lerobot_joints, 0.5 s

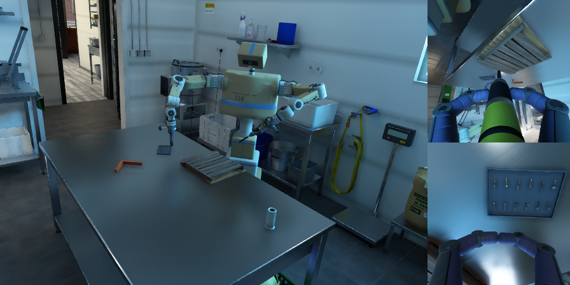R joints 96 50 -122 72 -61 15 -82, 421 -458 61, 0 6 -100, -96 -26 -2, 0, tips 0 -8 127, 0 6 126. L joints 107 39 -119 100 -20 24 -10, 445 86 236, 8 -75 -65, 100 10 1, 25, tips 0 22 130, 0 -19 130. Torso joints 497. Base. Camera 2334 156 894, -92 -16 -37, -20 98 7
{"right_j1.pos": 95.5, "right_j2.pos": 50.4, "right_j3.pos": -122.2, "right_j4.pos": 71.8, "right_j5.pos": -61.4, "right_j6.pos": 14.6, "right_j7.pos": -81.6, "right_grip.pos": 0, "right_thumb_x.pos": 0.0, "right_thumb_y.pos": -8.2, "right_thumb_z.pos": 126.6, "right_index_x.pos": 0.0, "right_index_y.pos": 6.2, "right_index_z.pos": 126.0, "left_j1.pos": 107.1, "left_j2.pos": 39.3, "left_j3.pos": -119.4, "left_j4.pos": 100.1, "left_j5.pos": -19.8, "left_j6.pos": 24.2, "left_j7.pos": -10.4, "left_grip.pos": 20, "left_thumb_x.pos": 0.0, "left_thumb_y.pos": 22.1, "left_thumb_z.pos": 130.0, "left_index_x.pos": 0.0, "left_index_y.pos": -19.5, "left_index_z.pos": 130.0, "t1.pos": 496.7, "forward.pos": 0.0, "left.pos": 0.0, "turn_left.pos": 0.0}

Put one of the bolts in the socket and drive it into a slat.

{"right_j1.pos": 96.2, "right_j2.pos": 51.5, "right_j3.pos": -123.7, "right_j4.pos": 70.4, "right_j5.pos": -61.9, "right_j6.pos": 12.7, "right_j7.pos": -85.2, "right_grip.pos": 5, "right_thumb_x.pos": 0.0, "right_thumb_y.pos": -11.3, "right_thumb_z.pos": 130.5, "right_index_x.pos": 0.0, "right_index_y.pos": 11.4, "right_index_z.pos": 130.6, "left_j1.pos": 108.0, "left_j2.pos": 39.5, "left_j3.pos": -119.1, "left_j4.pos": 100.4, "left_j5.pos": -20.3, "left_j6.pos": 24.5, "left_j7.pos": -9.9, "left_grip.pos": 8, "left_thumb_x.pos": 0.0, "left_thumb_y.pos": 3.0, "left_thumb_z.pos": 119.6, "left_index_x.pos": 0.0, "left_index_y.pos": 10.1, "left_index_z.pos": 106.3, "t1.pos": 492.2, "forward.pos": 0.0, "left.pos": 0.0, "turn_left.pos": 0.0}
